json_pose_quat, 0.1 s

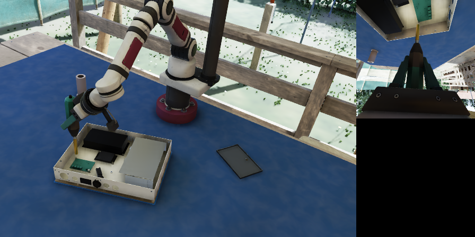R 460 -100 162, 2 -66 -75, 100 2 0, 34. Camera 969 546 768, -71 -39 -58, -54 84 9
{"arm": {"position": [0.460, -0.100, 0.162], "rotation": [0.254, 0.653, 0.669, -0.247], "gripper": 0.034}}

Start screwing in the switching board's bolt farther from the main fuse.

{"arm": {"position": [0.460, -0.100, 0.171], "rotation": [0.254, 0.653, 0.669, -0.248], "gripper": 0.000}}
